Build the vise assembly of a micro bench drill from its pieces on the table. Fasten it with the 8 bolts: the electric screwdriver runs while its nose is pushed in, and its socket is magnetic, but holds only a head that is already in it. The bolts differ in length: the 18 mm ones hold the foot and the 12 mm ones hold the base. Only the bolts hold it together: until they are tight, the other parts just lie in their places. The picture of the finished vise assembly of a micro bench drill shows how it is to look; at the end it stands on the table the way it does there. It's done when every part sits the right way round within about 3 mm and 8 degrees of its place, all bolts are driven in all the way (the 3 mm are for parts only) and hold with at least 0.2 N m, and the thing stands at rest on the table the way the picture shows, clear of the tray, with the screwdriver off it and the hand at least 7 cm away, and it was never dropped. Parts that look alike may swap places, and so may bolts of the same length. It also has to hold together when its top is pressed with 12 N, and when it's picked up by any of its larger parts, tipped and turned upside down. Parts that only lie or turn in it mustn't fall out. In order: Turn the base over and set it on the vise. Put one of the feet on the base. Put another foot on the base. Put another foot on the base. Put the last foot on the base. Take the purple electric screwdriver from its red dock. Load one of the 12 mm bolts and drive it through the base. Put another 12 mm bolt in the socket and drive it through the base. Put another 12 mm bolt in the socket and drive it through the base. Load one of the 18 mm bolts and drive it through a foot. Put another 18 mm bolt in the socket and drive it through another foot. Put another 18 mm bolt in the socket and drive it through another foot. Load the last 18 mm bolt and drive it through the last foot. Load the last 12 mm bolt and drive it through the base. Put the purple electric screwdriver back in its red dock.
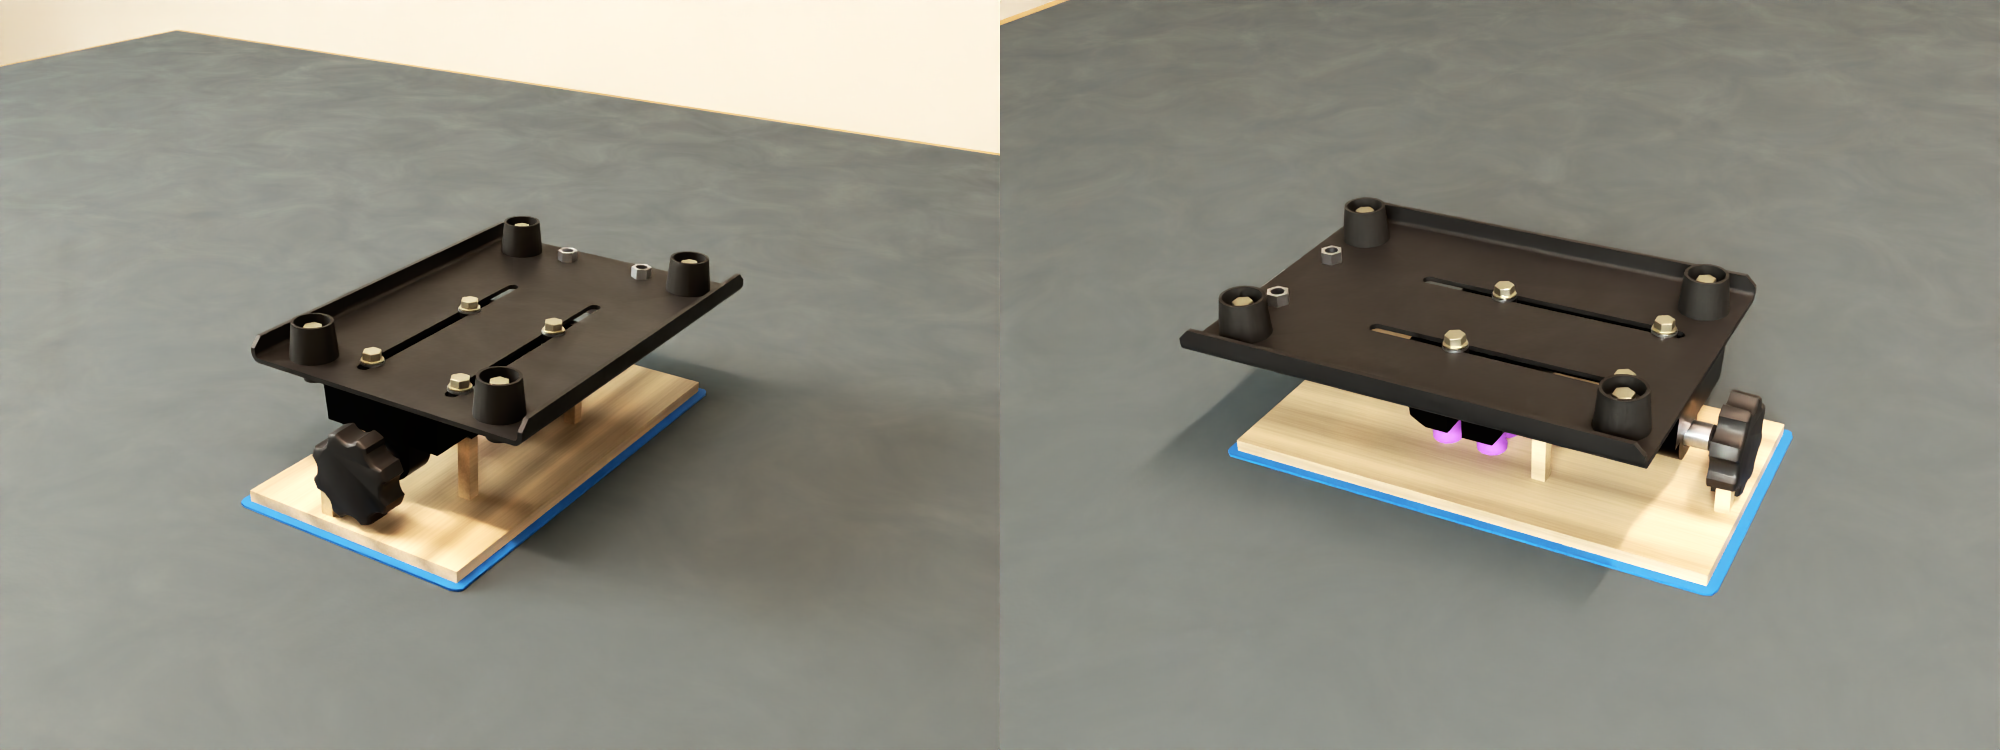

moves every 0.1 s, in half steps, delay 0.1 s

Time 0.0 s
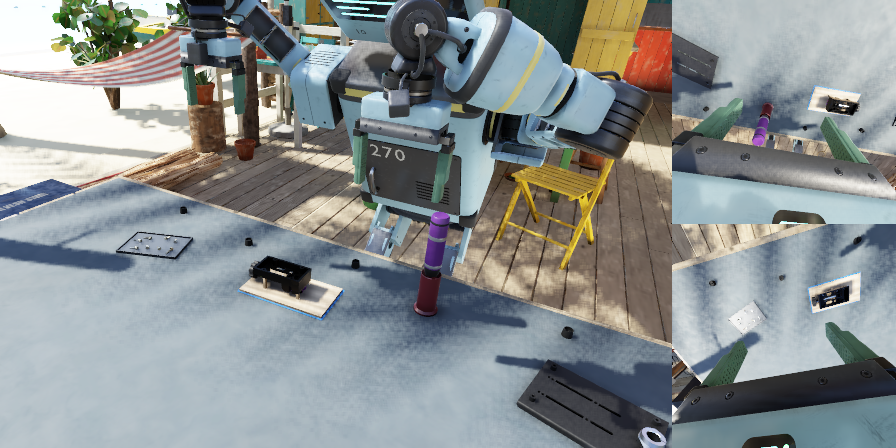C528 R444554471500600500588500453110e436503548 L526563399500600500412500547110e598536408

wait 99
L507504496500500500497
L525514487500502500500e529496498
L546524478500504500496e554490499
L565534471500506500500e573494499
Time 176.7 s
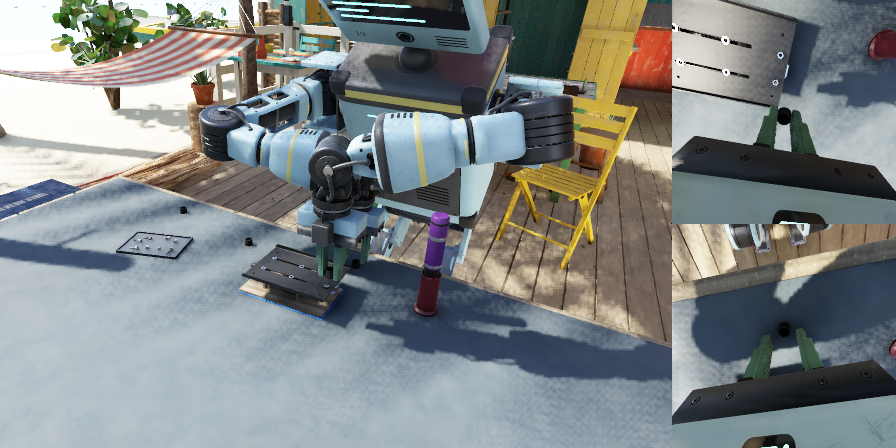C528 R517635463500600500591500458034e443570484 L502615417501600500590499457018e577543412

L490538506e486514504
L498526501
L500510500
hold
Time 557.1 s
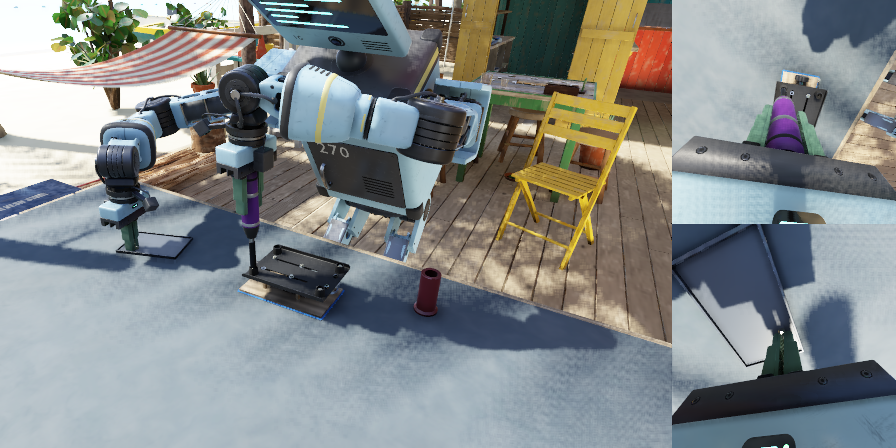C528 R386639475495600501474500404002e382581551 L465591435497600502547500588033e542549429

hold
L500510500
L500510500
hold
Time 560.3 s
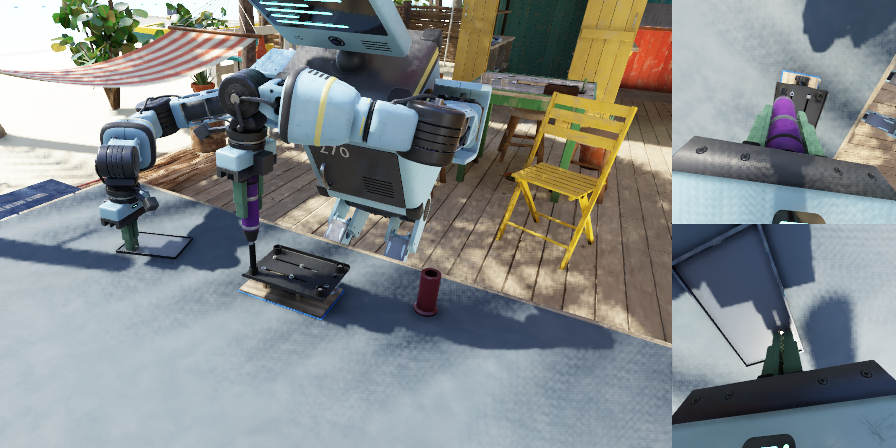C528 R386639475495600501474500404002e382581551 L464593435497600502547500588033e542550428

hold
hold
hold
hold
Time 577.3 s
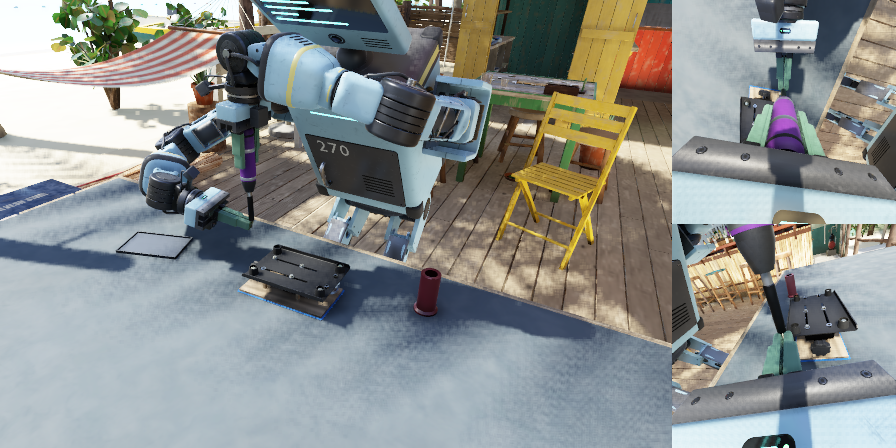C528 R459615465594521472472500404002e391605556 L459580465498600503547499588033e530544436

hold
hold
hold
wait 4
R502498499499500498515
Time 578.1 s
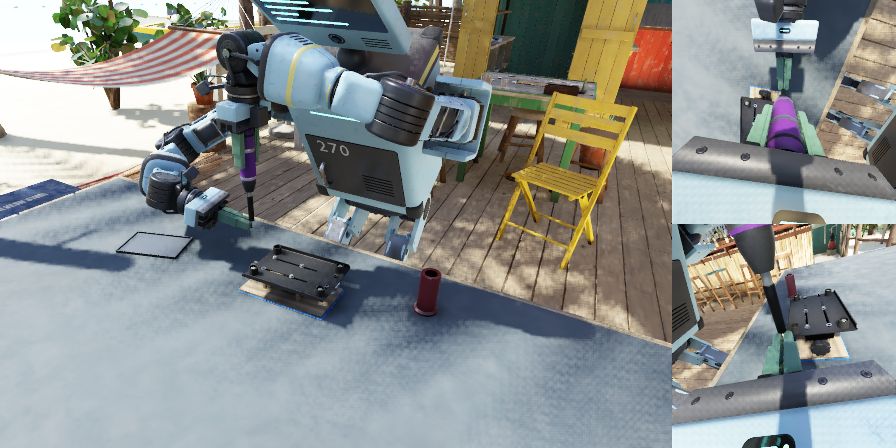C528 R459615465594521473472500404002e391605556 L459580465497600502547499588033e530543436

R502498499499500498509
R500498500 L498502501
L500496500
L500494500
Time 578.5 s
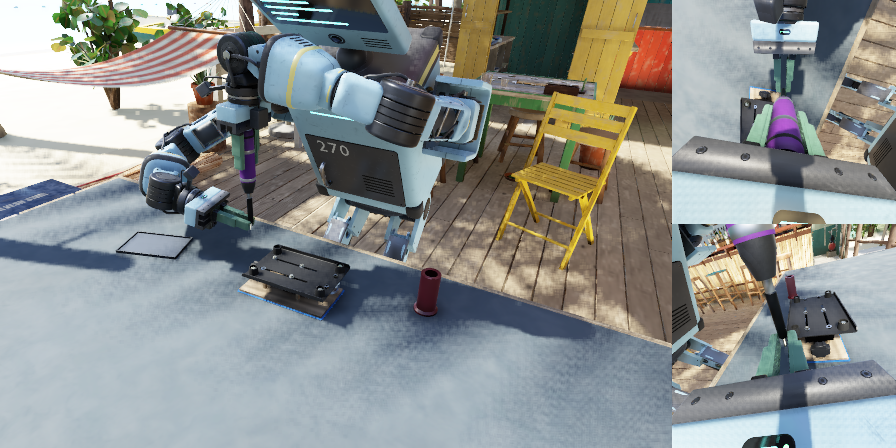C528 R459615465594520473472500404012e392605555 L458581465497600503547499588033e530544436

hold
L500494500
hold
L502494499
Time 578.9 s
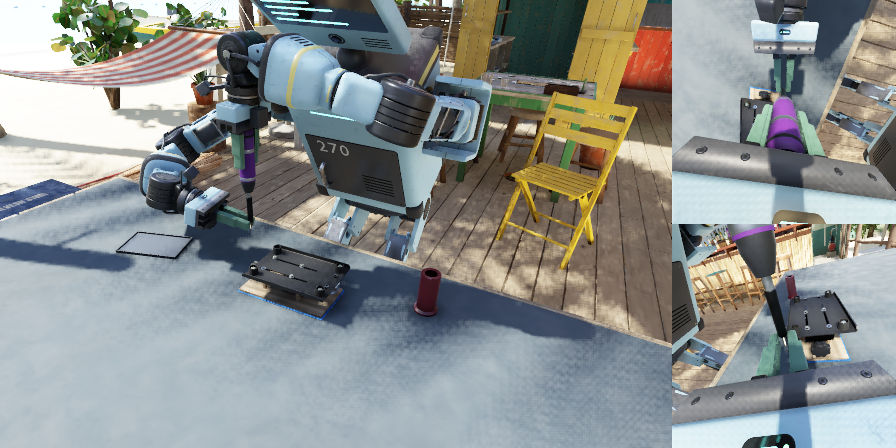C528 R459615465594520472472500404011e392605556 L458580465497600503547499588033e530544436

L516492495
L535490488
R486502504501500502500 L551492475
R469506510503500505505 L559496465498500501500e559500470
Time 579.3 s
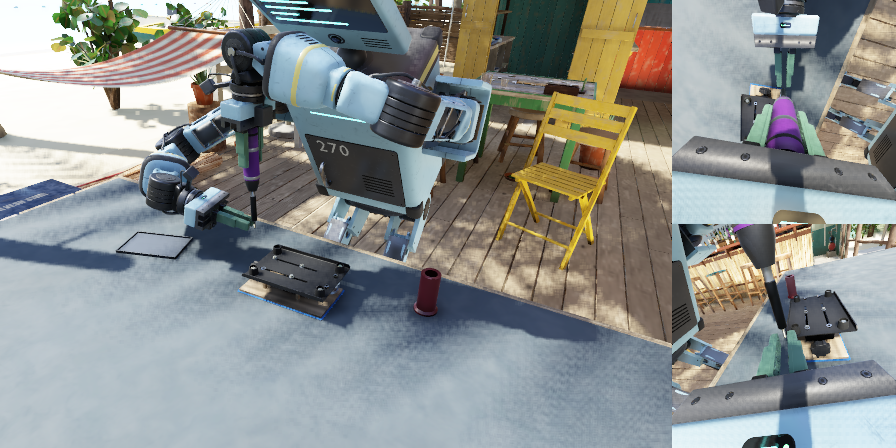C528 R459615465594520472472500404011e392605556 L462579464496600502547500588033e533543434

R476520510506504517500 L553504464
R497534511512508530500 L541514472
R512544511516512537500 L523520483
R514546510517514539500 L508524495
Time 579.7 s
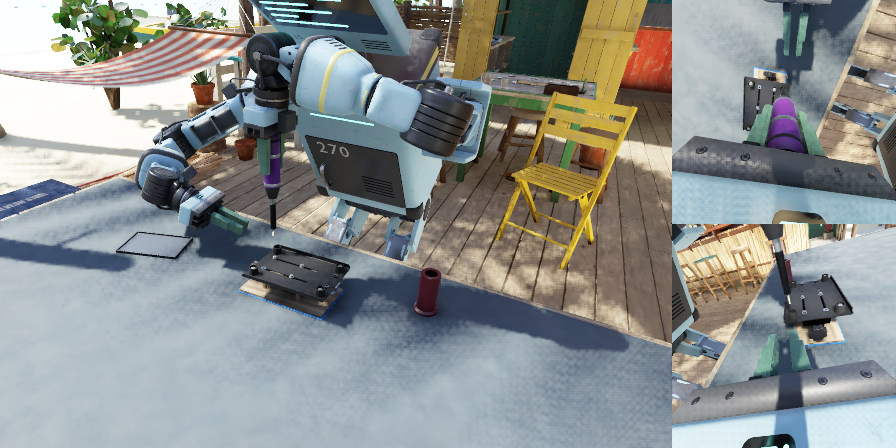C528 R455619467590534471469501405016e389601558 L473581456496600502547501588033e545545428

R512542511515514538500 L500516500499502498500
R511538510513512536503
R511534510512510530500 L498500501500500500500
R509530506510510527500 L500498500
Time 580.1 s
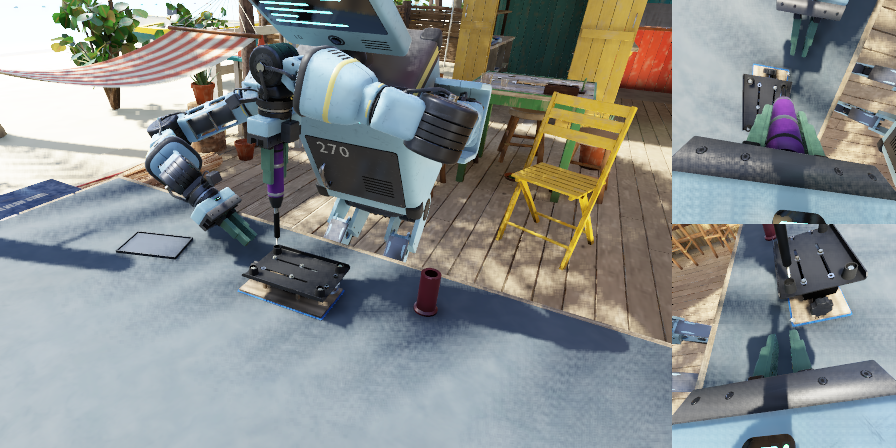C528 R458629469573560468459502409019e386595557 L474584456496600501548501588033e546547427

R506522506508508521500e499488484
R505514504505506516500
R502510503
R501504502502500503500
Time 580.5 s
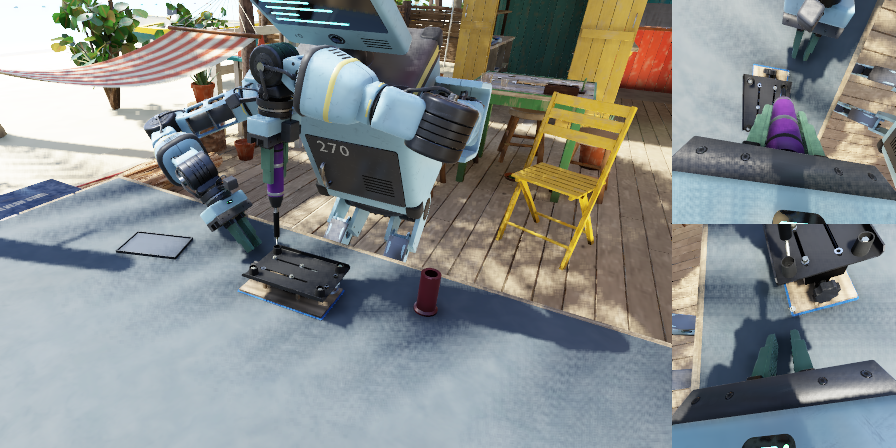C528 R459634471560573468453500412019e386593554 L474584456496600501548501588033e546547427

hold
hold
hold
hold
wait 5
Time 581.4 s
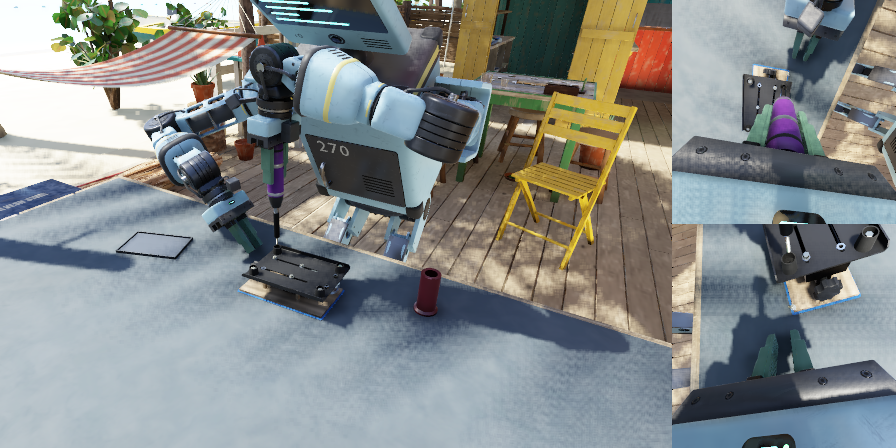C528 R460634471559574469453500412019e386593553 L474584456496600501548501588033e546547427

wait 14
L501500502
L499502503
L499504503
L499504503
L500504500
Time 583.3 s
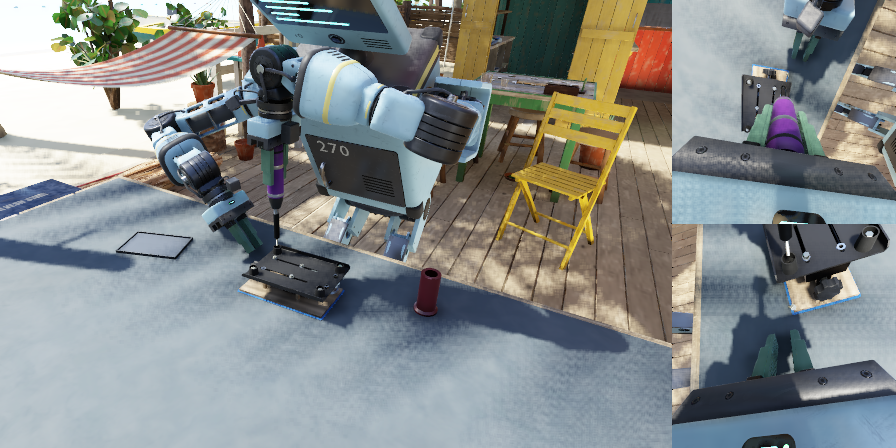C528 R460634471559574469453500412019e386593553 L474585456496600501548501588033e546548427

L500504500
L500504500
L500504500
L500504500
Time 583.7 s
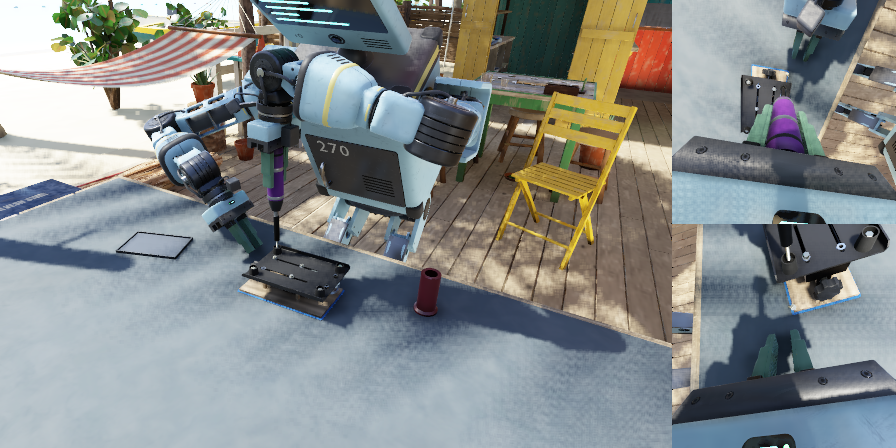C528 R460634471559574469453500412019e386593553 L474587456496600501548501588033e546548427

L500504500
L500502500
L501504502
L501504502
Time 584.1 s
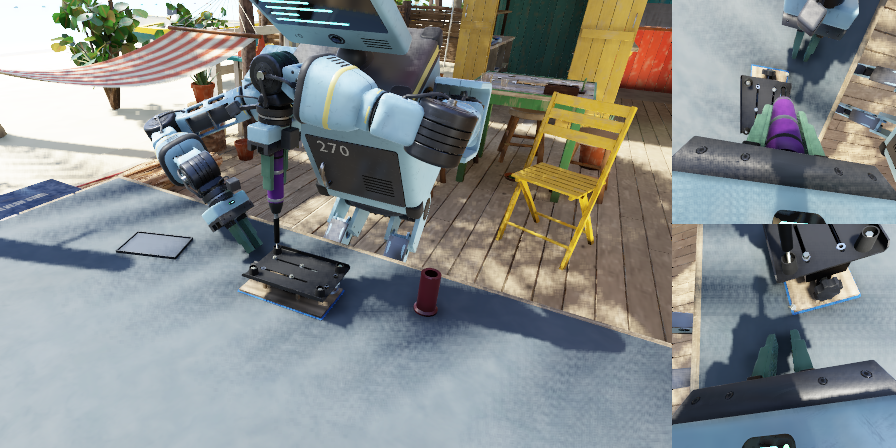C528 R460634471559574469453500412019e386593553 L474588456496600501548501588033e546549427

L498504501
L498504501
L500504500
L500504500
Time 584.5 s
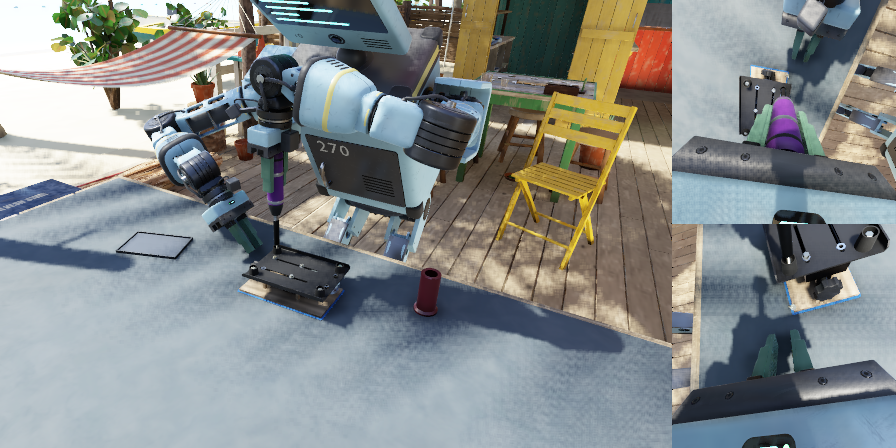C528 R460634471559574469453500412019e386593553 L474589456496600501548501588033e546550427

L500504500
L501504502
L501504502
L500506500
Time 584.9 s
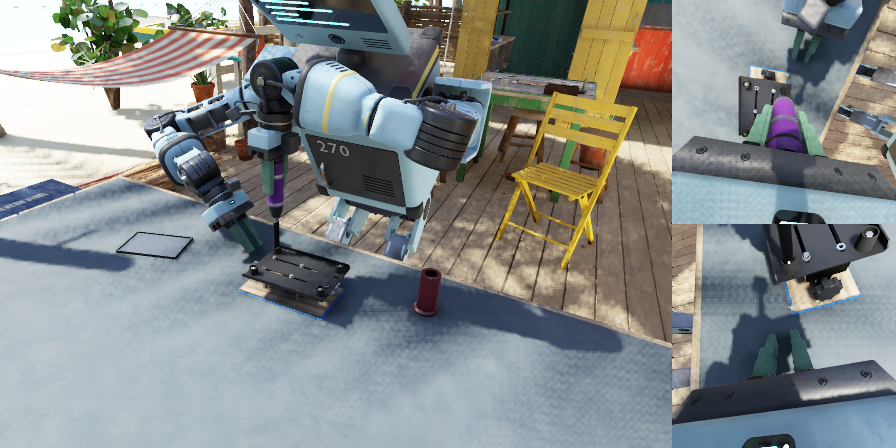C528 R460634471559574469453500412019e386593553 L474590456496600501548501588033e546551427

L500510500
L500498500
hold
hold
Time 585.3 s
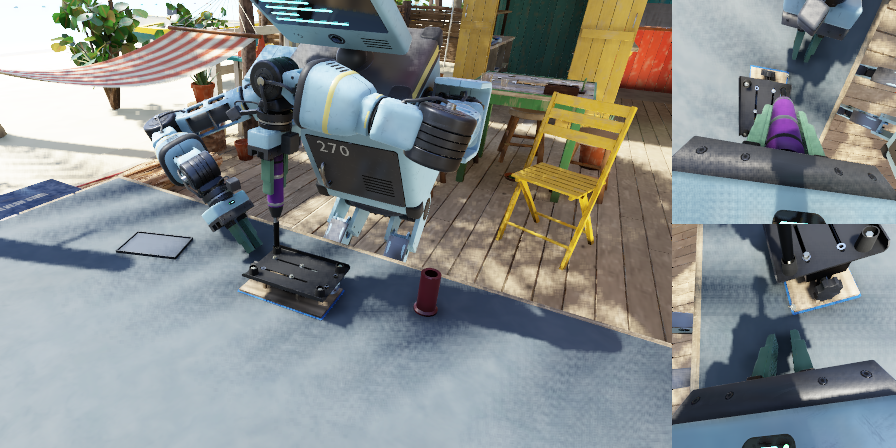C528 R460634471559574469453500412019e386593553 L474590456496600501548501588033e546551427

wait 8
L500498500
hold
L500494500
hold
L502496499
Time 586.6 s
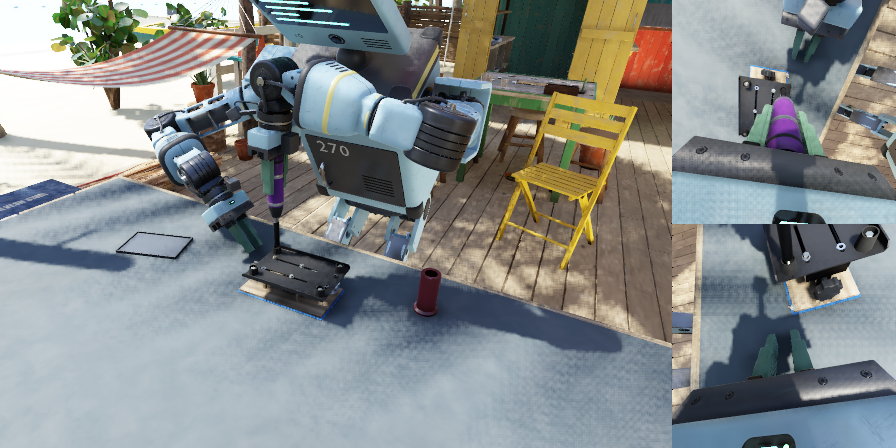C528 R460634471559574469453500412019e386593553 L474590456496600501548501588033e546551427

L502500499
L502502499
L500504500
L500504500
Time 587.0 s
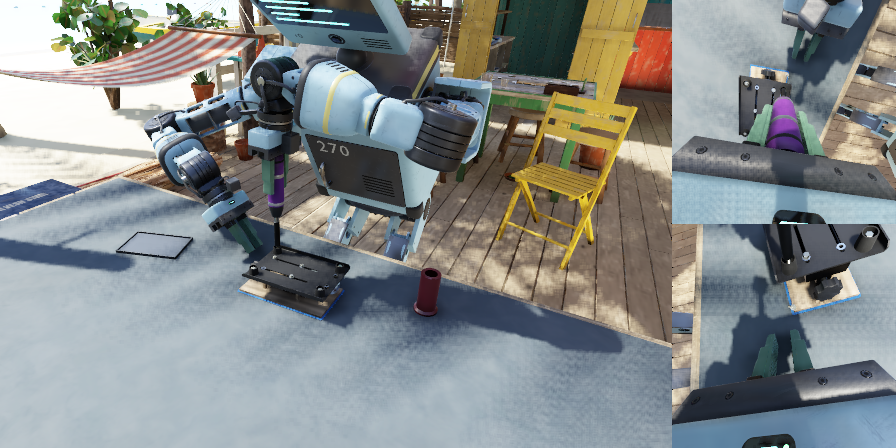C528 R460634471559574469453500412019e386593553 L474590456496600501548501588033e546551427

L500506500
L500508500
L500498500
L500496500
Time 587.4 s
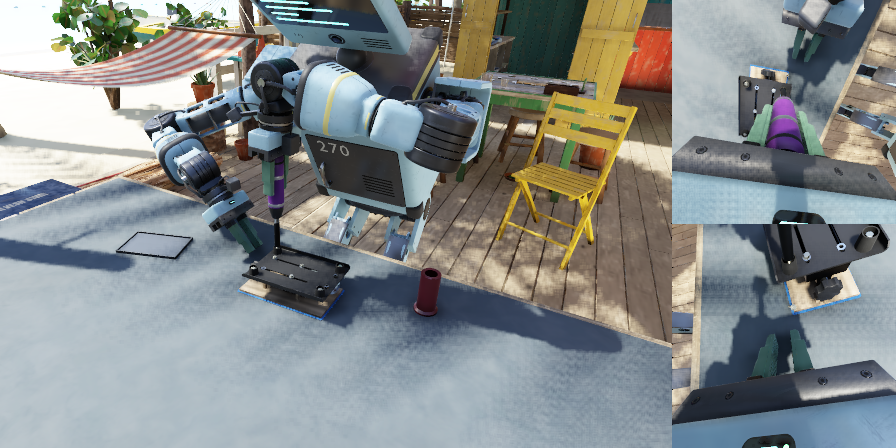C528 R460634471559574469453500412019e386593553 L474591456496600501548501588033e546551427

hold
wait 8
L500502500
L500506500
L500508500
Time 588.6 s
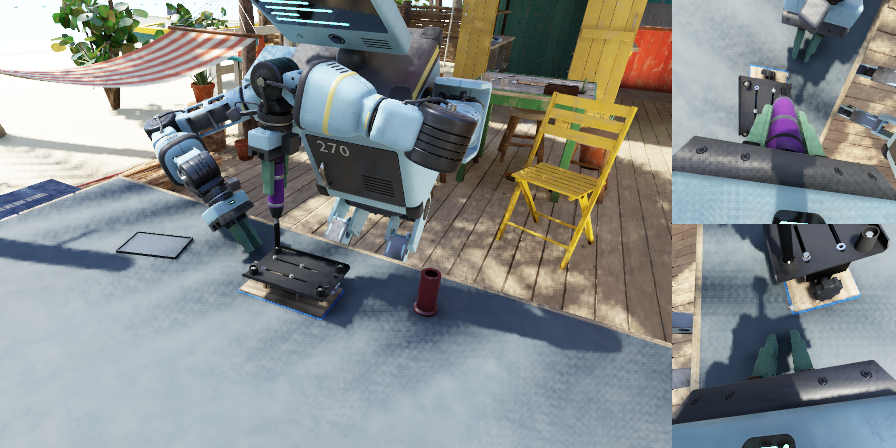C528 R460634471559574469453500412019e386593553 L474590456496600501548501588033e546551427

L500508500
L500508500
L500510500
hold
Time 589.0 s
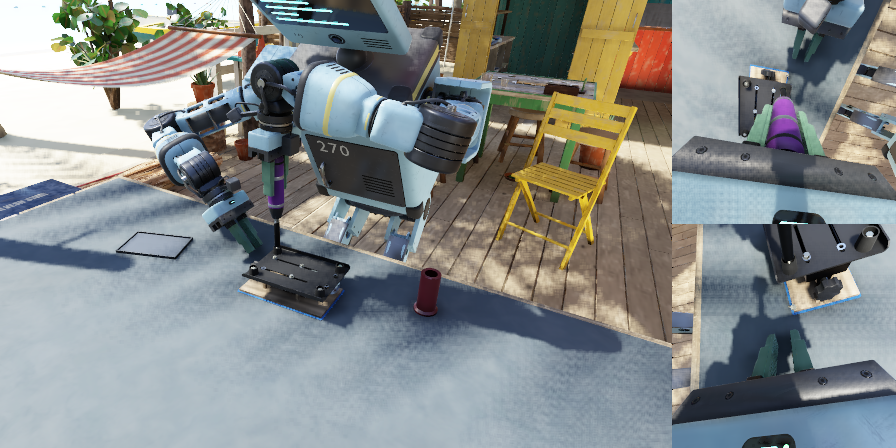C528 R460634471559574469453500412019e386593553 L474591456496600501548501588033e546551427

hold
L500510500
hold
hold
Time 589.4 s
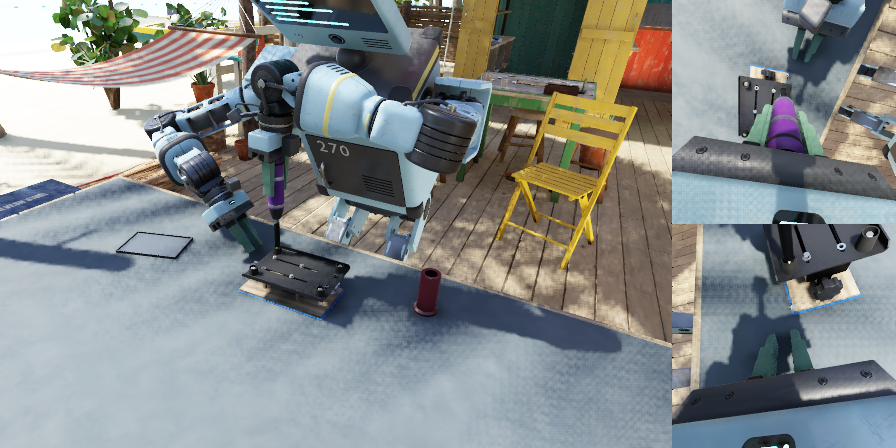C528 R460634471559574469453500412019e386593553 L474591456496600501548501588033e546552427

hold
L500510500
hold
L500510500
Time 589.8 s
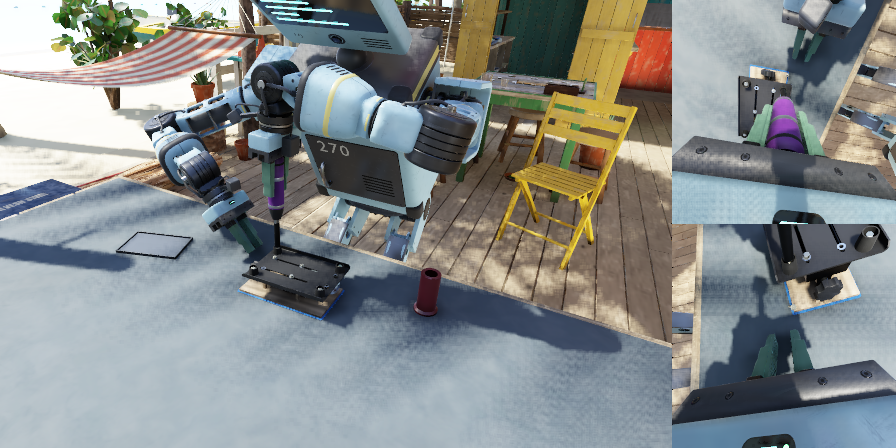C528 R460634471559574469453500412019e386593553 L474592456496600501548501588033e546552426

L500510500
hold
L500510500
hold
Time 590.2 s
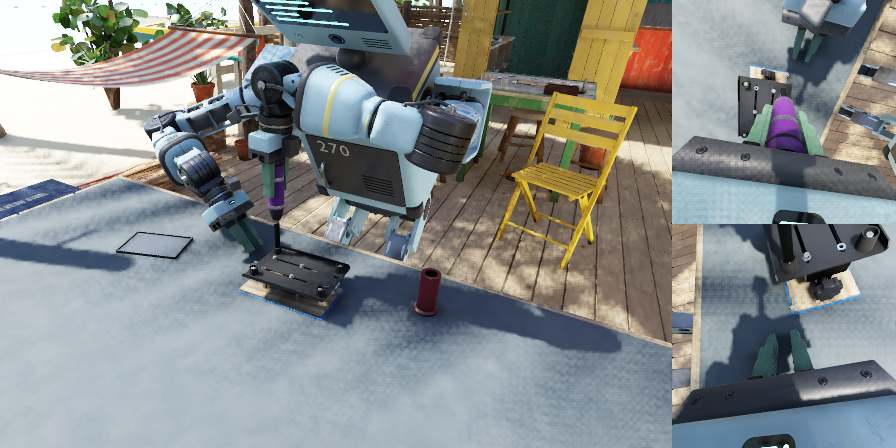C528 R460634471559574469453500412019e386593553 L474592456496600501548501588033e546552426

L500510500
L500512500
hold
L500510500
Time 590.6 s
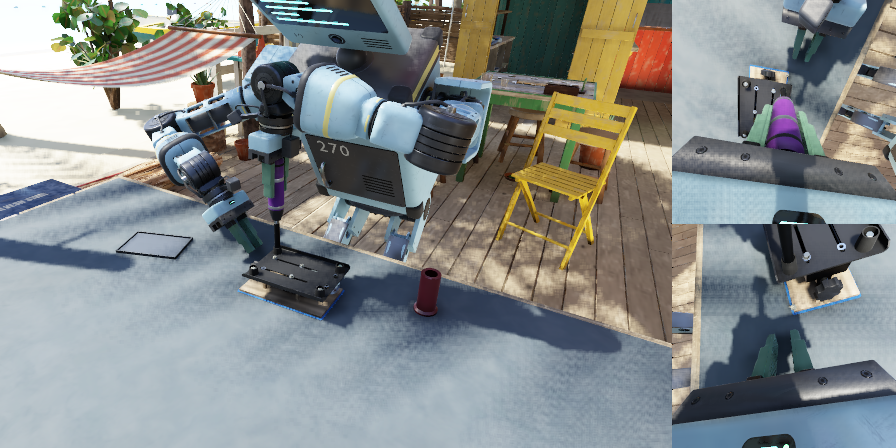C528 R460634471559574469453500412019e386593553 L474592456496600501548501588033e546552426

hold
hold
L500510500
hold
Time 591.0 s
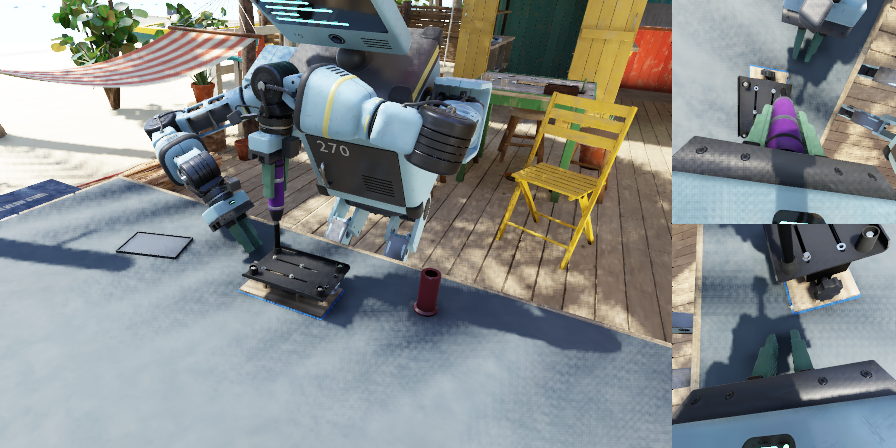C528 R460634471559574469453500412019e386593553 L474592456496600501548501588033e546552426

L500512500
hold
hold
hold
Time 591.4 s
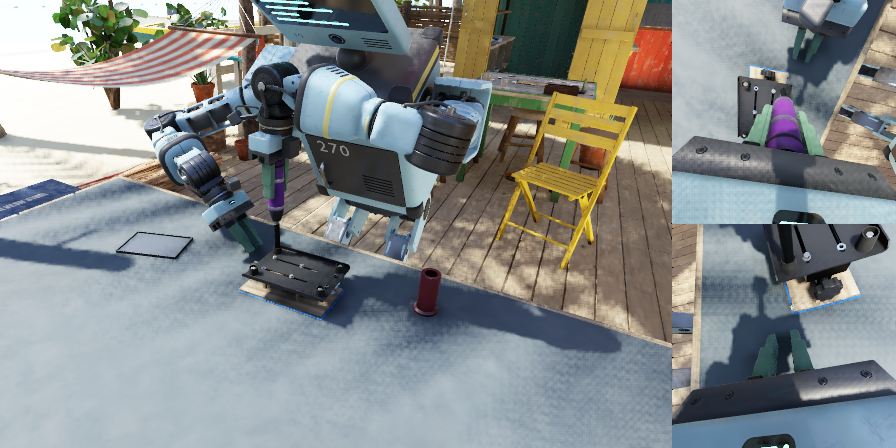C528 R460634471559574469453500412019e386593553 L474592456496600501548501588033e546552426

hold
hold
hold
L500510500
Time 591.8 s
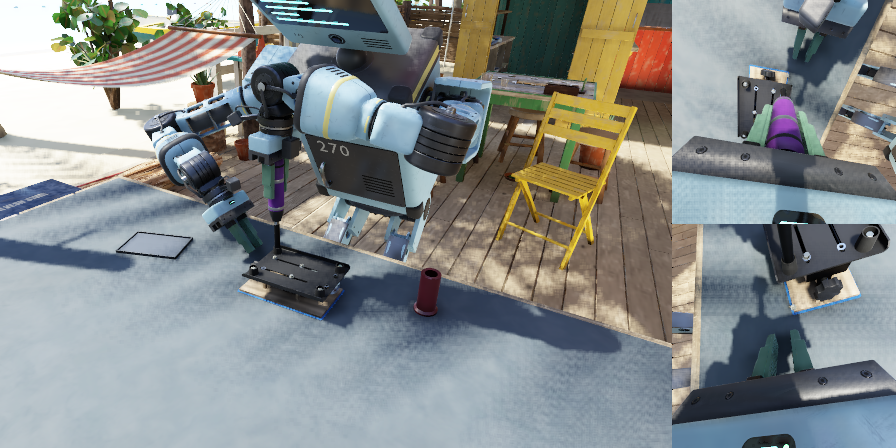C528 R460634471559574469453500412019e386593553 L474593456496600501548501588033e546552426

hold
L500510500
L500512500
hold
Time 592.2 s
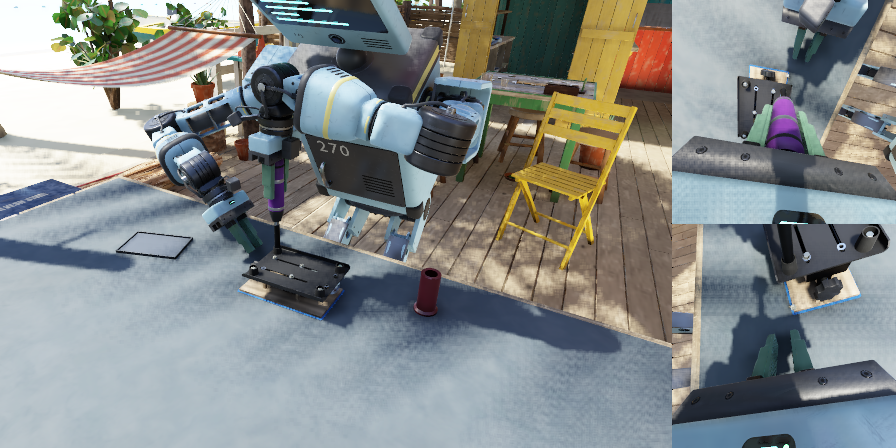C528 R460634471559574469453500412019e386593553 L474593456496600501548501588033e546552426

L500510500
hold
L500510500
hold
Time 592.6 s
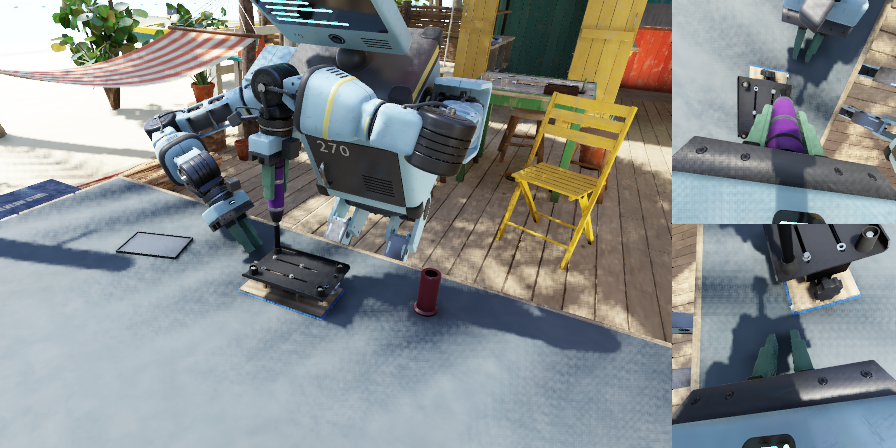C528 R460634471559574469453500412019e386593553 L474593456496600501548501588033e546553426

hold
hold
hold
hold
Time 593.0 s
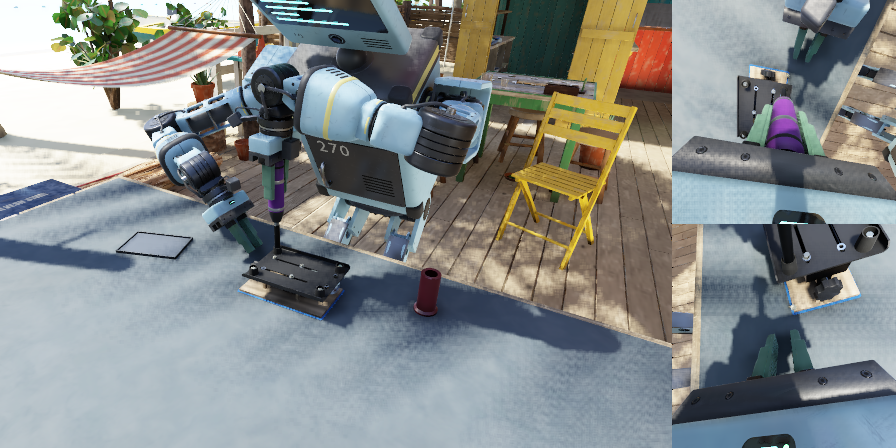C528 R460634471559574469453500412019e386593553 L474593456496600501547501588033e546553426

Le456654516
hold
hold
hold
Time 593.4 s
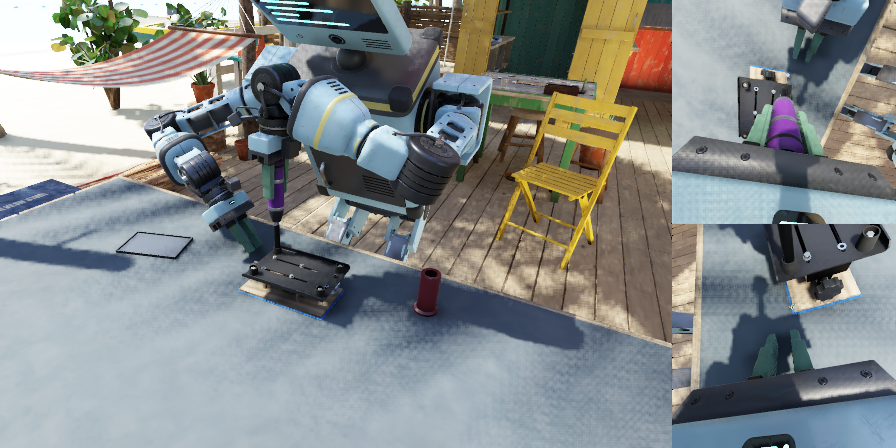C528 R460634471559574469453500412019e386593553 L474593457496600499548502588033e540569428

L500510500
hold
hold
hold
hold
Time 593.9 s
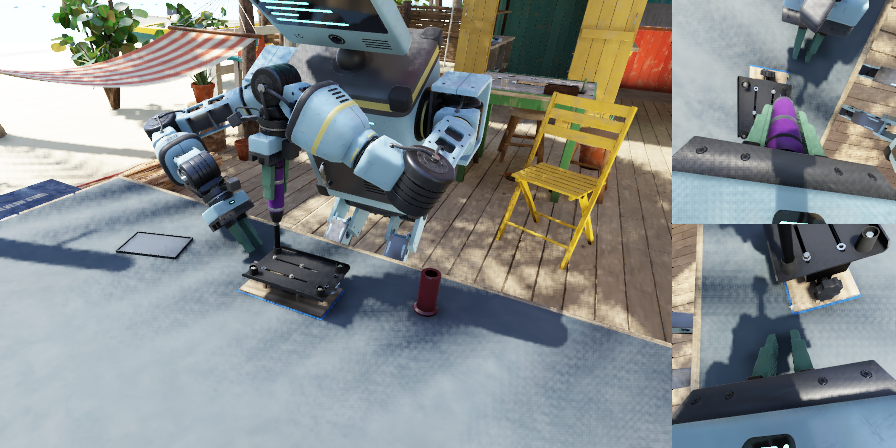C528 R460634471559574469453500412019e386593553 L474593456496600501548501588033e540571428

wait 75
L500498500e503492498
L499474503e504458495
L504452500e514430491
L520436487e530418488
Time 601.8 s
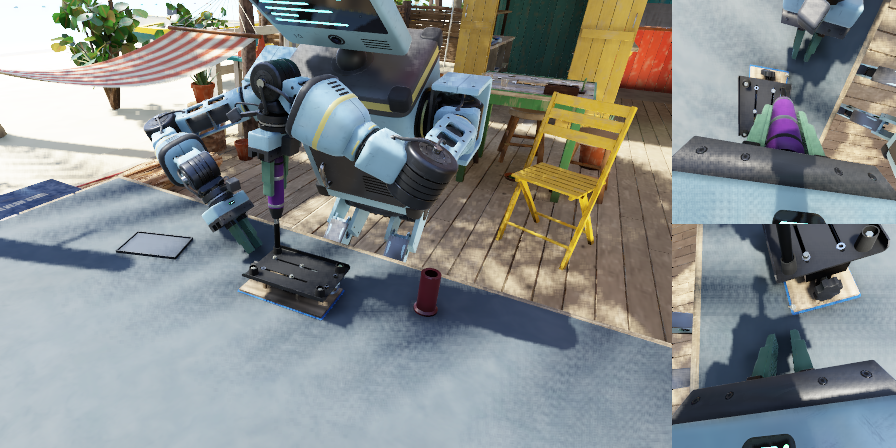C528 R460635471559574469453500412019e386593553 L474590456496600501548501588033e541567428

L538444471e554422485
L557462455e581432482
Re500500500 L566478447e594440484
L566488447502502499500e592452489
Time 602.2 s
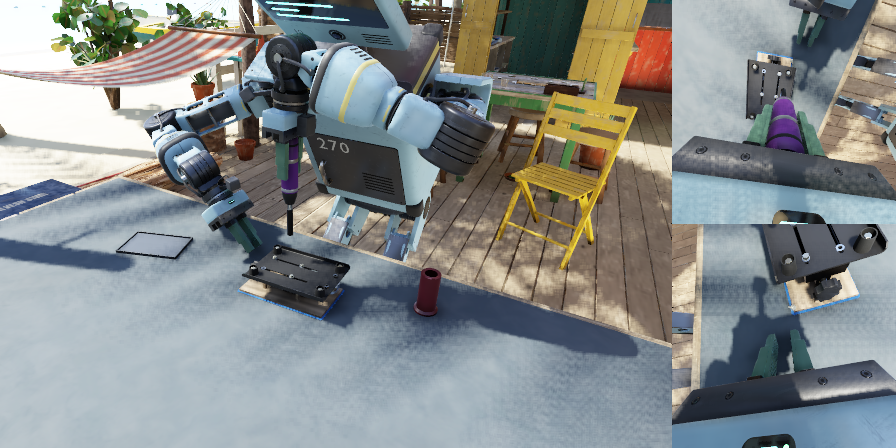C528 R459634470559574468453500412019e386592554 L484579449496600501548501588033e552551425

L561488454e581462497
L549482462501500502500e568468502
R505502497e501504490 L542492469
R514498482501500502500 L532492475
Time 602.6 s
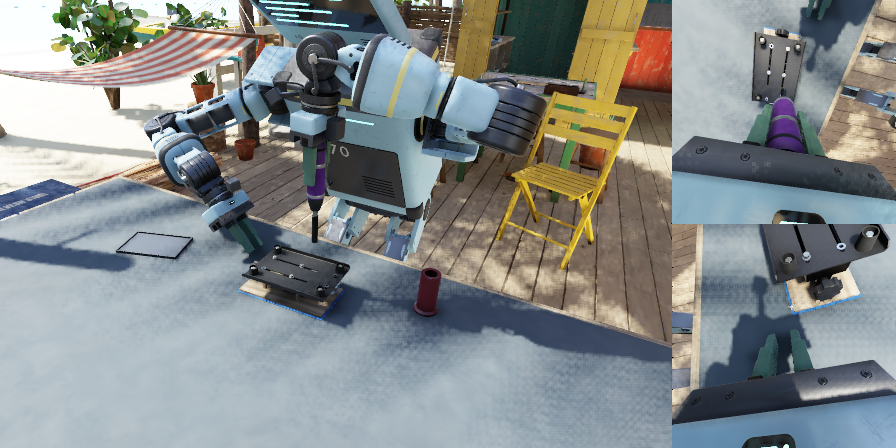C528 R460635471559574469453500412019e386594553 L496578439496600503548500588033e570542423

R524498466502500503503 L520492483
R528504466502500503500 L509500492
R526502467500502504494
R523500473
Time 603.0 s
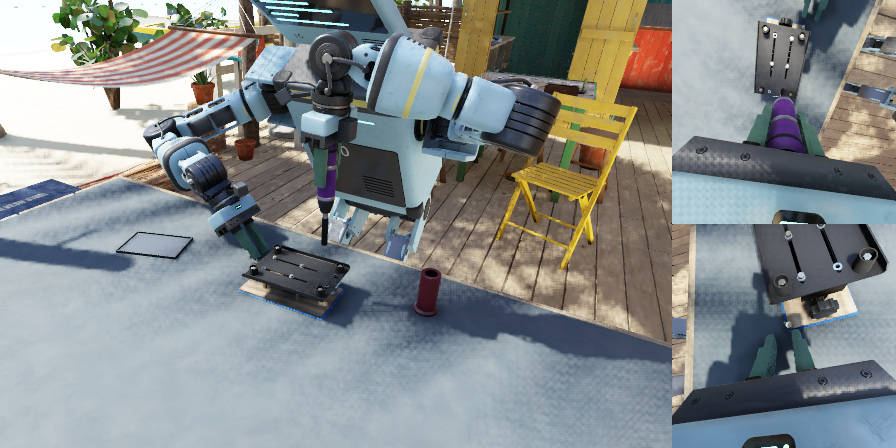C528 R465634464558576469453500412022e388595545 L500577436496600503548500588033e575542423

R516500480
R508500490
L500498500
hold
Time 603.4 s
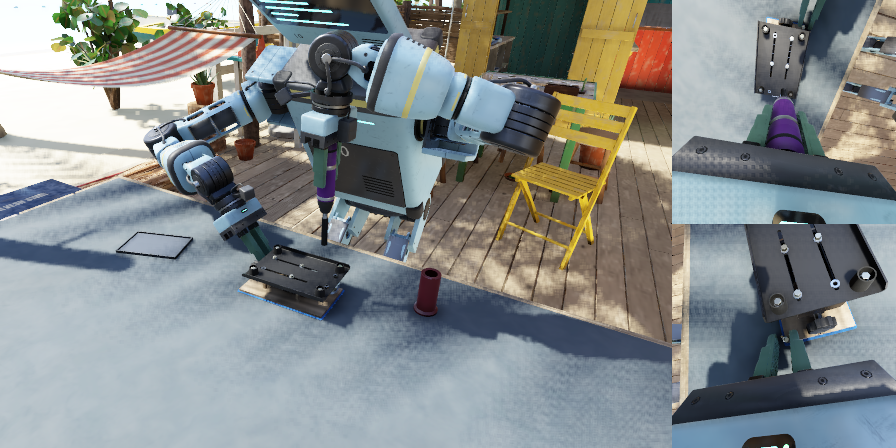C528 R468634460557576469453500412016e391596539 L500577436496600503548500588033e575542423

hold
hold
hold
hold
R500500500501500502500
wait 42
R502504499
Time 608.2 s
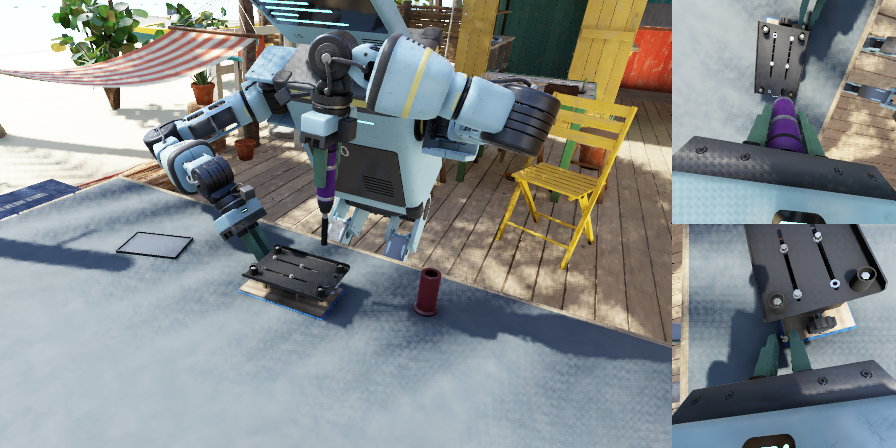C528 R468634460556577470453500412016e391596539 L500577436496600503548500588033e575542423

R502506496499500498500
R503508498
R503506498
R503506498
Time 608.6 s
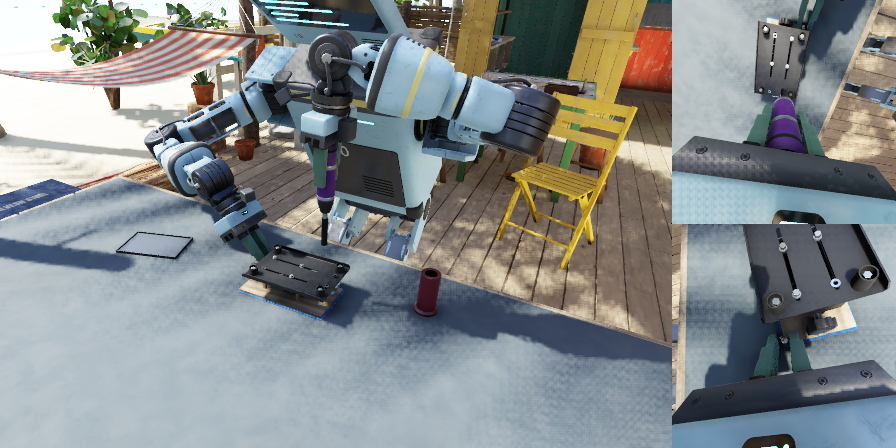C528 R468636460557576469453499412016e391597539 L500577436496600503548500588033e575542423

R503504498
R504504500
hold
R502502499
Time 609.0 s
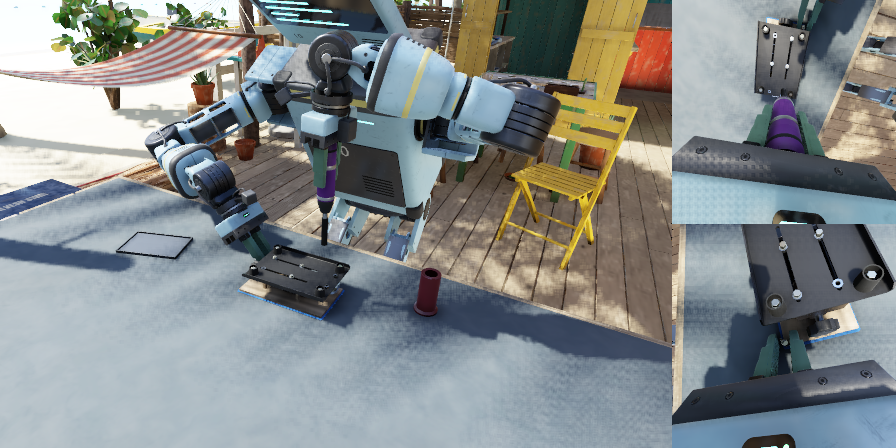C528 R469637460557576469453500412016e392598538 L500577436496600503548500588033e575542423

R503504498
hold
R502502499
R502500499
hold
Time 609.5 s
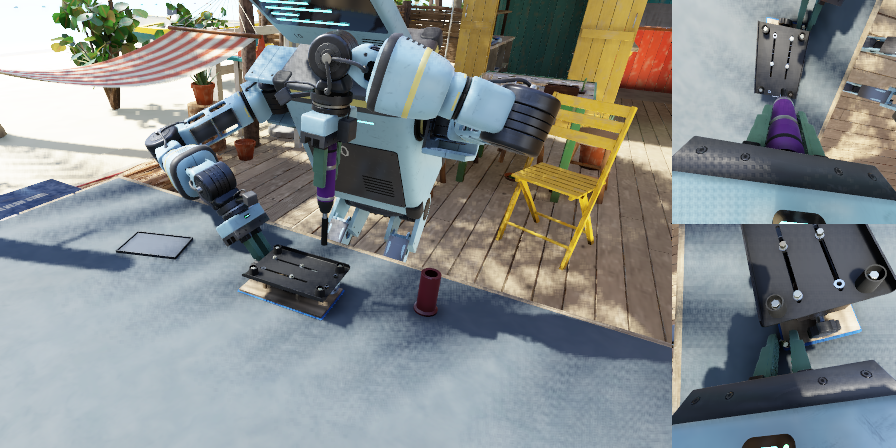C528 R469637459557576469453499412016e392598538 L500577436496600503548500588033e575542423

R500500500
hold
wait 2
R500500500500500500497
hold
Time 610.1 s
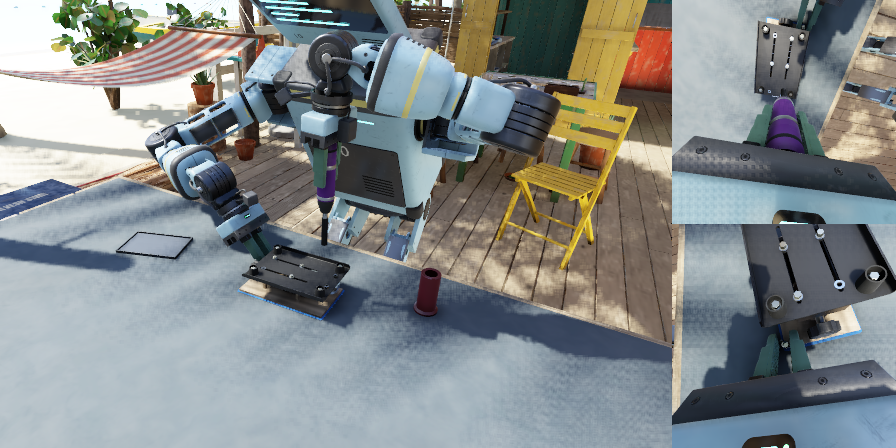C528 R470637459557576469453499412016e392598538 L500577436496600503548500588033e575542423

R503500501500500500497
hold
R500500500500500500497
hold
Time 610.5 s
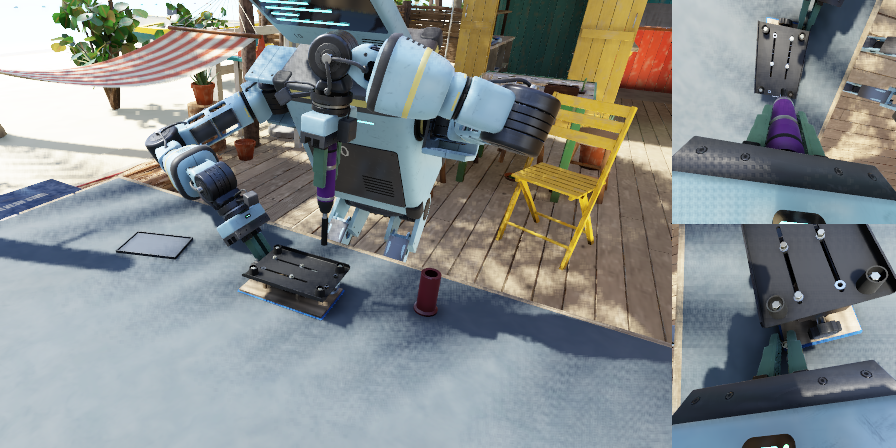C528 R470637459557576469453499412009e392598538 L500577436496600503548500588033e575542423

hold
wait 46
R497496507
R491488515
R485488521
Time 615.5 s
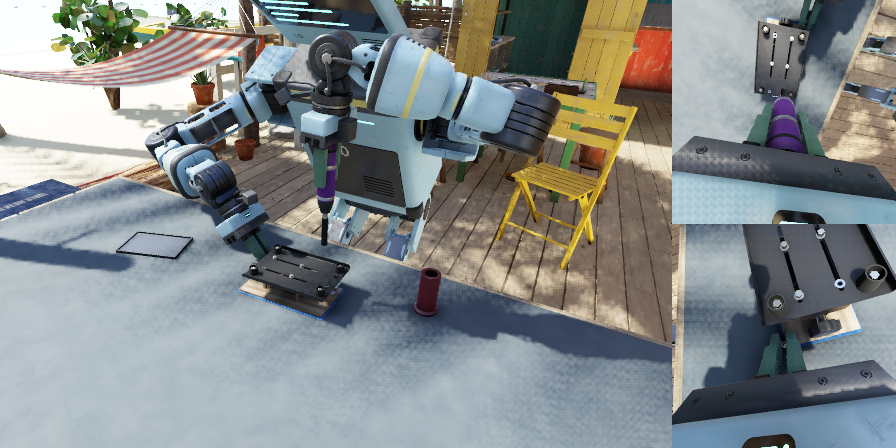C528 R469636460557576469453499412008e392598538 L500577436496600503548500588033e575542423

R480494524
R479500527
R478502528
R479504527
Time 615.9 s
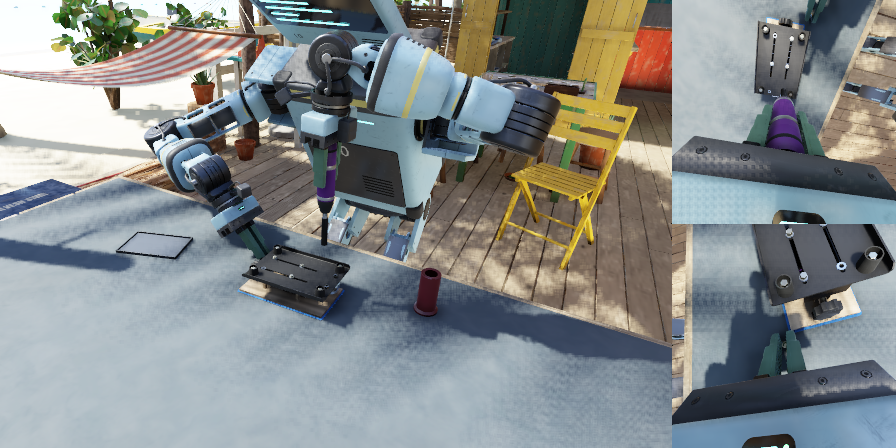C528 R465635466557576469453499412008e389596544 L500577436496600503548500588033e575542423

R480510524
R482512521
R486512516
R492510510
